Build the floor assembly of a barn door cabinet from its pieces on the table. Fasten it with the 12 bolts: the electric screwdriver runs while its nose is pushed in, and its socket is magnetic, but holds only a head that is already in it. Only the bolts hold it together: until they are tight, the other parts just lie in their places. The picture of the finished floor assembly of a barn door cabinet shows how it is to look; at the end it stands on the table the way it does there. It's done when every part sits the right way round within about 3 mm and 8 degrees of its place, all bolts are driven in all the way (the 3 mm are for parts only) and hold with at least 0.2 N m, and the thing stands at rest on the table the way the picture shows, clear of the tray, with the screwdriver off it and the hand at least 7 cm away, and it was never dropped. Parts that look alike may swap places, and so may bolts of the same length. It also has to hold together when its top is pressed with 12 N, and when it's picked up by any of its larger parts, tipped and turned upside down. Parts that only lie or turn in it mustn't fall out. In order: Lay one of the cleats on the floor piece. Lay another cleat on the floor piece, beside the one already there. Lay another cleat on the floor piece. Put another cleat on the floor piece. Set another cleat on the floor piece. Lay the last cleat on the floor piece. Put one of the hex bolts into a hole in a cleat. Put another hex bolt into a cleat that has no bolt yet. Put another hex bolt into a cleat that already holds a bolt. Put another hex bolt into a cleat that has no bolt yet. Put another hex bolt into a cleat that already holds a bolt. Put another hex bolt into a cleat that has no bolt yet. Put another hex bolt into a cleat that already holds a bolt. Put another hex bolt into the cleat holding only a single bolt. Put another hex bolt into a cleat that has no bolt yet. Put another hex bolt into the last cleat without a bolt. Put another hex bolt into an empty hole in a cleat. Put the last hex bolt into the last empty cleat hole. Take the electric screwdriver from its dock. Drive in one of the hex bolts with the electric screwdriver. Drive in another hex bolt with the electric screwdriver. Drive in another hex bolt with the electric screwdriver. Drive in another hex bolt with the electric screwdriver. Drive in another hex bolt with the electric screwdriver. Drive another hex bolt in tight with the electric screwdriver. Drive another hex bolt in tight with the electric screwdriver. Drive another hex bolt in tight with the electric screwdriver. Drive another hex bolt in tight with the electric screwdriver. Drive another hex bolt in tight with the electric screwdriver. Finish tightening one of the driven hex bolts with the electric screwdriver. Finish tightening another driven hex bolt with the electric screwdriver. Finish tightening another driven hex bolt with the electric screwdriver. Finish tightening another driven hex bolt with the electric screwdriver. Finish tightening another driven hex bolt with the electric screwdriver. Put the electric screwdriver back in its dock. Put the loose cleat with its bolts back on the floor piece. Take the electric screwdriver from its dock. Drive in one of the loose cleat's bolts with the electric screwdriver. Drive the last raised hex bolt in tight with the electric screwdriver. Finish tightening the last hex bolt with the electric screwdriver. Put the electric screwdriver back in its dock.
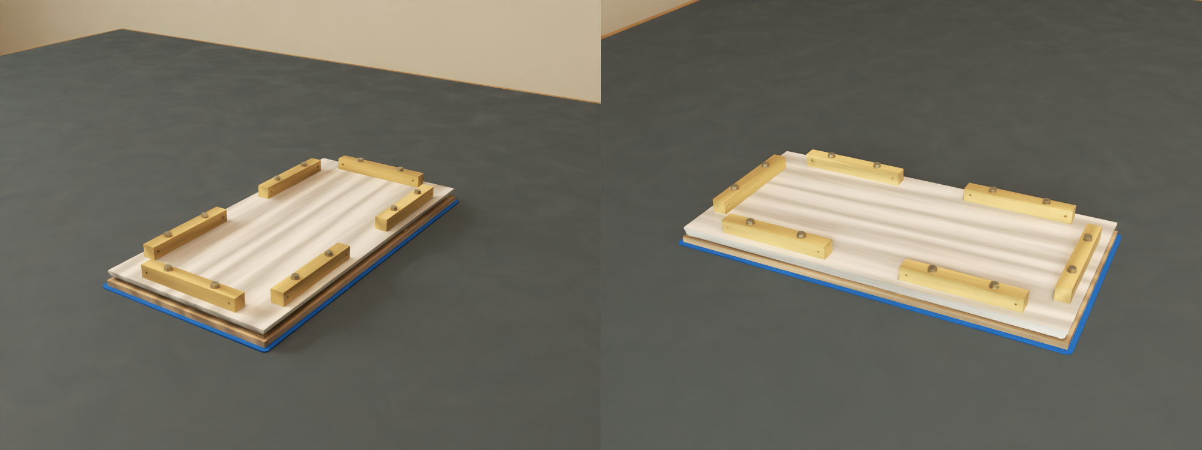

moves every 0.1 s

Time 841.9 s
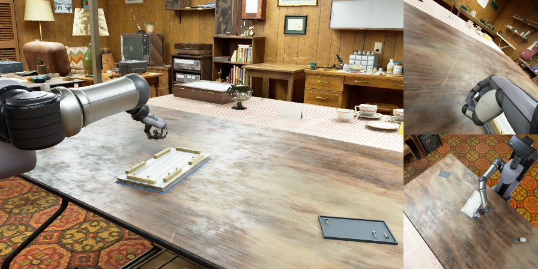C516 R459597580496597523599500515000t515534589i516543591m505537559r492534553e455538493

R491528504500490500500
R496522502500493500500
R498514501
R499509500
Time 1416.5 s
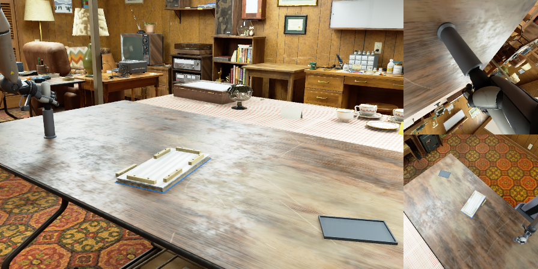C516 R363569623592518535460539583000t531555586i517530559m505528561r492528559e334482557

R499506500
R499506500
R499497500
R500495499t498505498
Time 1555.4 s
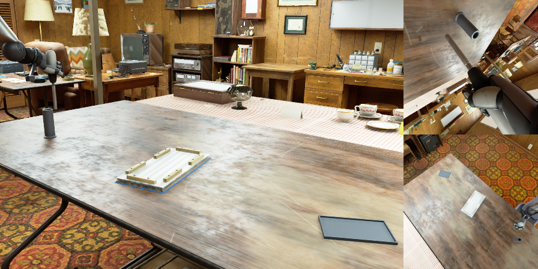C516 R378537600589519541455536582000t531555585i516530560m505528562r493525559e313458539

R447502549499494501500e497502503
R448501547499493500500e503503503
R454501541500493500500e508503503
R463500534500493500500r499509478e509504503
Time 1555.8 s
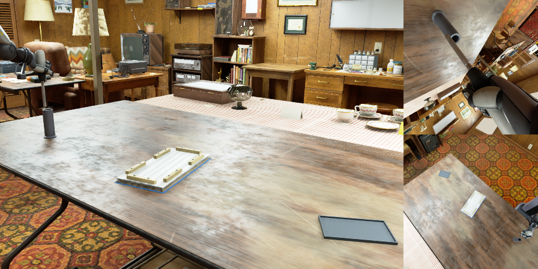C516 R362538615587519546450536579000t531555585i516530560m504528561r493525559e312459541

R475500523500495501500
R486499513
hold
hold
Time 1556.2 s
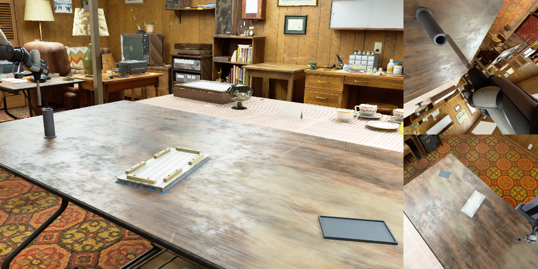C516 R356538621585519550447536577000t531555585i516530560m504528561r492525559e313460541

R498499500500499500500
hold
hold
hold
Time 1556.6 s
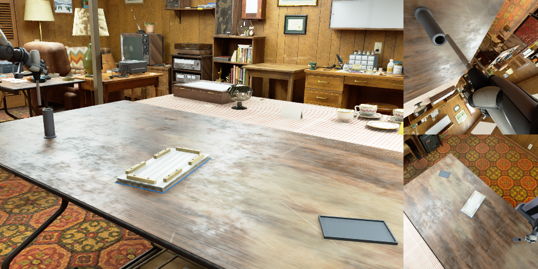C516 R356539621584519551446536576000t531555585i516530560m504528561r493525559e314460541

hold
hold
Rr500509478
Ri501507485
Rm501507479
hold
Ri500507485
hold
hold
hold
hold
Rm500507479r499509478
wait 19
R501499501
R504500504
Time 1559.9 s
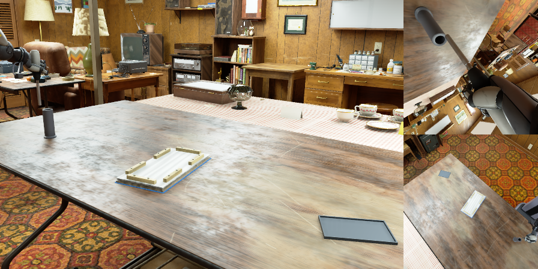C516 R356538622584519551446536576000t531555585i517530560m505528561r492525559e314460541

R509502508r500509478
R513505512
R513509513
R510514509
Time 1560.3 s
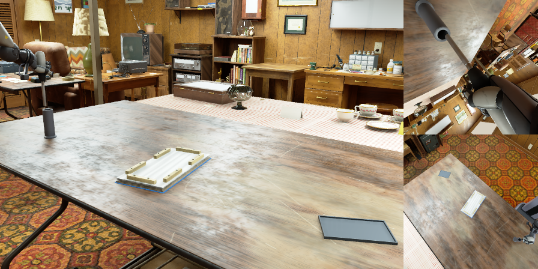C516 R360541625584519551446536576000t531555585i517530560m505528561r493525559e317462544

R506520505
R503525502
R501530501
R501535500e512521521
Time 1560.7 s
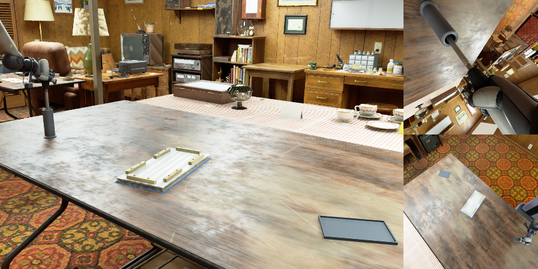C516 R362549626584519551446536576000t531555585i517530560m505528561r493525559e320467549

R500538500
R499540499r499509478
R498538499
R498532499e512524516
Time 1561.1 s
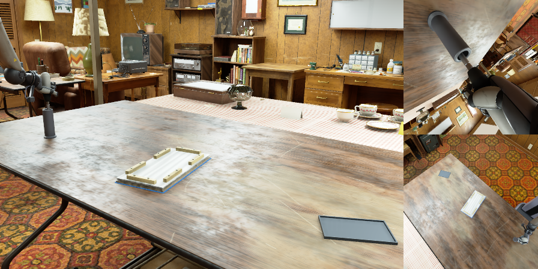C516 R362561626584519551446536576000t531555585i517530560m505528561r493525559e323474556

R498524499e514518509
R498514499
hold
hold
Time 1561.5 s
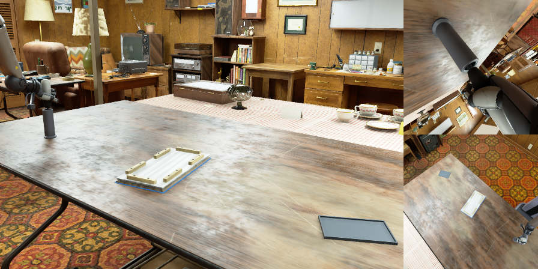C516 R362566626584519551446536576000t531555585i517530560m505528561r492525559e326479559

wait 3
R500500499
R499501500
R499503500
R499505500
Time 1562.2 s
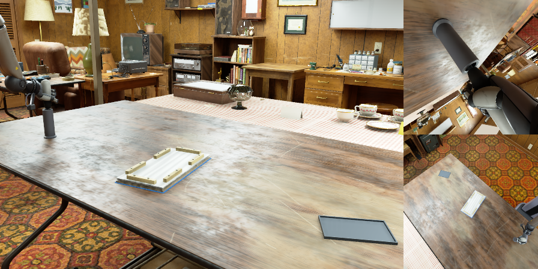C516 R362567626584519551446536576000t531555585i517530560m505528561r492525559e327479559

R499506499i500507486
R499506499
R499506499
R499506499
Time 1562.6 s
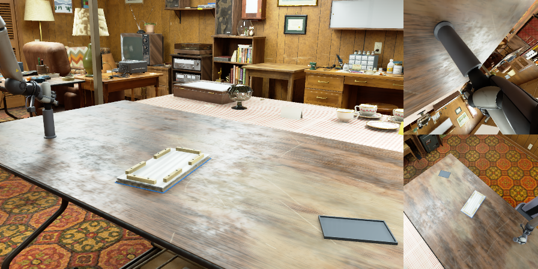C516 R361569626584519551446536576000t531555585i517530560m505528561r492525559e327481560

R500506499
R500506500
R500499500
hold
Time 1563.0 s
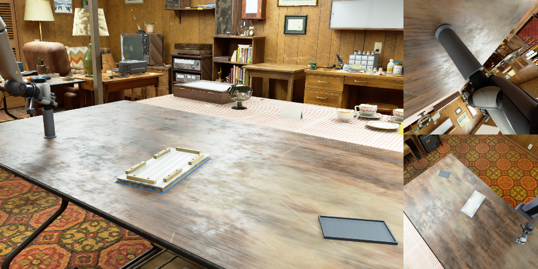C516 R361570626584519551446536576000t531555585i516530560m505528561r492525559e327482560

hold
Rr500509478
hold
hold
Rt499500500i501503495m500504494r499505492
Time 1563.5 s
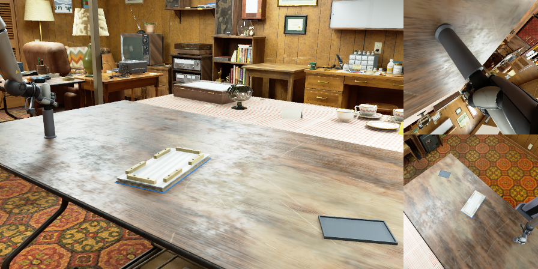C516 R361570626584519551446536576000t531555585i517530560m505528561r493525559e327482560

Rt499497503i500501501m500503496
Rt499486512i500502521m500502505r499502498
Rt492466519i501522541m500518530r499505517
Rt487449515i502550541m499540540r498529539
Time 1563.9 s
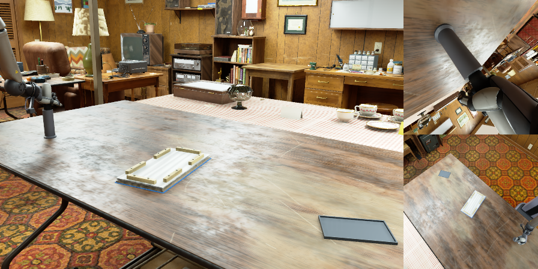C516 R361570626584519551446536576000t528531602i518540594m504536583r492528572e327482560

Rt485454506i501555521m499555532r497556538
Rt491472500i499534503m499543513r499552522
Rt494482496i499513497m500518501
Rt494488496i500506498m500509499r500513498
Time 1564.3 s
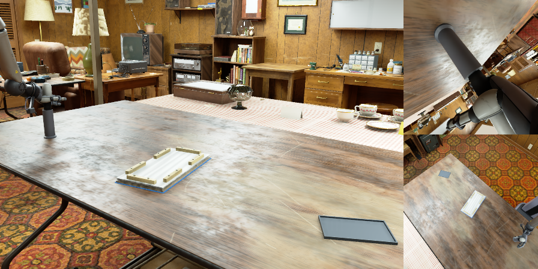C516 R361570626584519550446536576080t515492604i517585605m504584605r490583604e327482560

Rt494489496r500509498
R499500499t495493497
R494500496t497497498e502498498
R486500491e504497496
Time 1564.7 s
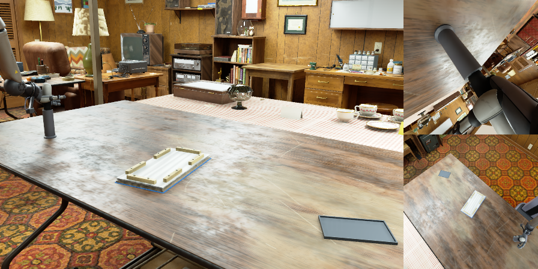C516 R360570625584519551446536576081t509484600i518585605m504589605r490590602e327482560

R475499485t501503501e501494495
R467499481t501505503
R461499478e496493497
R459499477t501504502e497495497
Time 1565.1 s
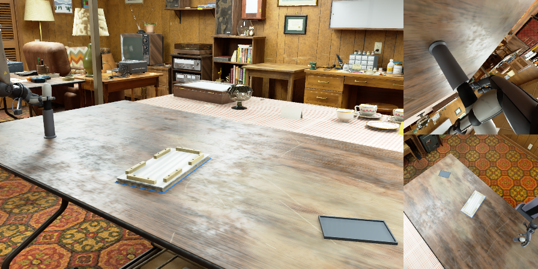C516 R351570620584519551446536576081t510488603i518586605m504589605r490590602e326480559

R459500476t502501501
R464500478e494498501
R470500482e496500502
R480500488
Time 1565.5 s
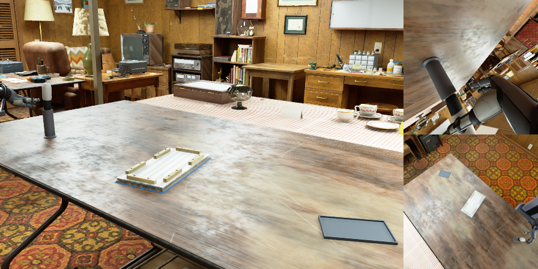C516 R340570613584519551446536576081t512489603i518586605m504589605r490590602e325478559

R489500493
hold
hold
hold
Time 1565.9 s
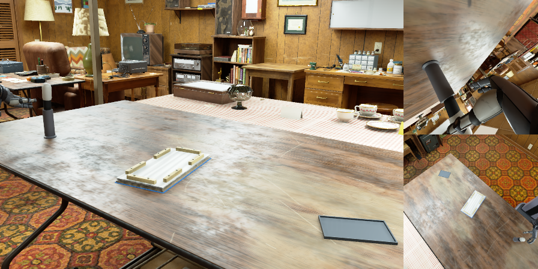C516 R338570612584519551446536576081t512489603i518586605m504589605r490590602e325478559

hold
hold
hold
hold
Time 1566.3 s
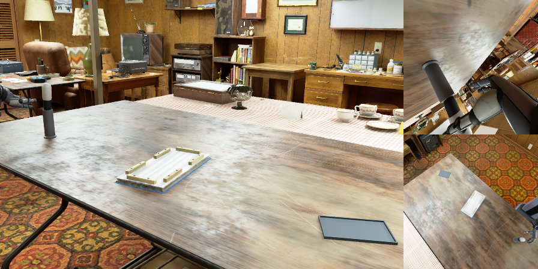C516 R338570612584519551446536576081t512489603i518586605m504589605r490590602e325478559

hold
hold
hold
hold
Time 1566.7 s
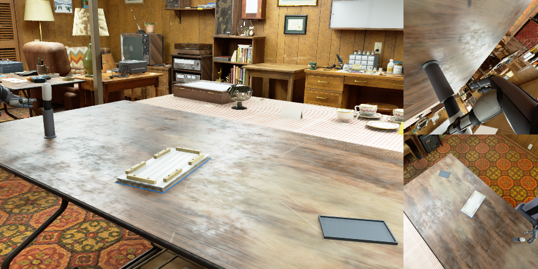C516 R338570612584519551446536576081t512489603i518586605m504589605r490590602e325478559

done
